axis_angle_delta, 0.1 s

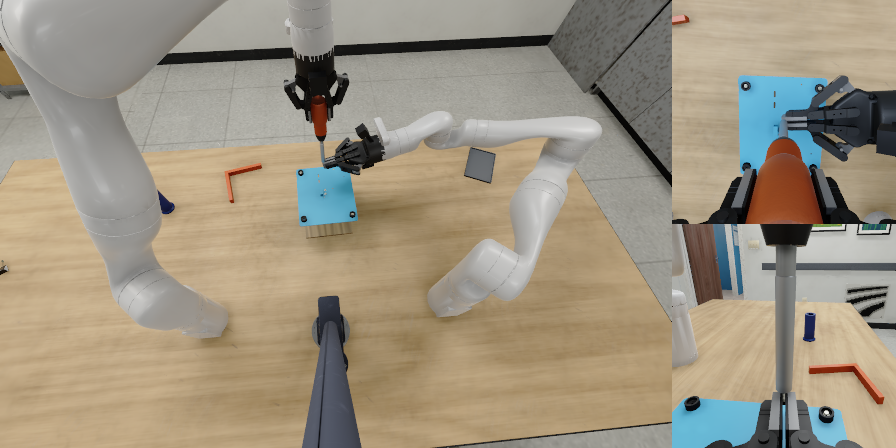R 428 -37 199, -14 98 -17, 99 14 0, 1. L 426 -11 377, 1 -2 -100, 7 -100 2, 37. Camera -96 -5 807, 47 -4 -88, -8 -100 0

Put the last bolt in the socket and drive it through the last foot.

right position: 0.0 0.0 0.0; rotation: -0.09 -0.35 0.93 0.1; gripper: 0.0
left position: 0.0 0.0 0.1; rotation: 0.03 -0.03 -1.00 8.9; gripper: 0.0
